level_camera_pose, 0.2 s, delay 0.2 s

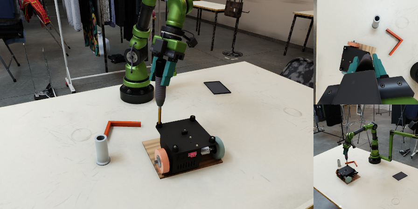R 14 289 676, -24 94 -24, -70 0 71, 38. Camera 557, 1 49 87, 100 -2 0
R503572419476594476430500571038

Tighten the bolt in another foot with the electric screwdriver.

R503573419476594476430500571028
